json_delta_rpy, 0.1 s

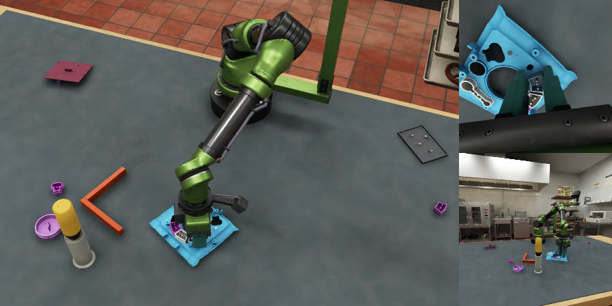R 454 65 29, -1 0 -100, 90 44 -1, 24. Camera 990 333 993, -61 -23 -76, -35 94 0

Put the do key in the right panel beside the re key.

{"arm": {"grip": 0.36}}
